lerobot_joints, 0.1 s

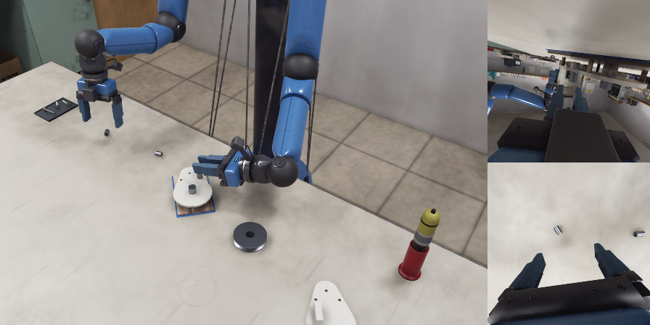R joints -4 12 97 2 -103 -15, 527 -174 80, 9 4 -100, -34 94 0, 94. L joints 25 10 66 75 -97 75, 501 177 73, 25 -94 -22, 97 26 0, 21. Torso joints 677. Base. Camera 1134 788 818, -61 -46 -65, -60 80 0
{"right_j1.pos": -4.4, "right_j2.pos": 12.4, "right_j3.pos": 96.5, "right_j4.pos": 1.6, "right_j5.pos": -103.1, "right_j6.pos": -15.3, "right_grip.pos": 100, "left_j1.pos": 25.2, "left_j2.pos": 10.5, "left_j3.pos": 66.1, "left_j4.pos": 75.5, "left_j5.pos": -96.6, "left_j6.pos": 74.8, "left_grip.pos": 23, "t1.pos": 677.2, "forward.pos": 0.0, "left.pos": 0.0, "turn_left.pos": 0.0}

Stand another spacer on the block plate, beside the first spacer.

{"right_j1.pos": -4.4, "right_j2.pos": 12.4, "right_j3.pos": 96.5, "right_j4.pos": 1.6, "right_j5.pos": -103.1, "right_j6.pos": -15.3, "right_grip.pos": 100, "left_j1.pos": 20.7, "left_j2.pos": 5.5, "left_j3.pos": 76.0, "left_j4.pos": 74.4, "left_j5.pos": -92.0, "left_j6.pos": 80.4, "left_grip.pos": 27, "t1.pos": 677.2, "forward.pos": 0.0, "left.pos": 0.0, "turn_left.pos": 0.0}
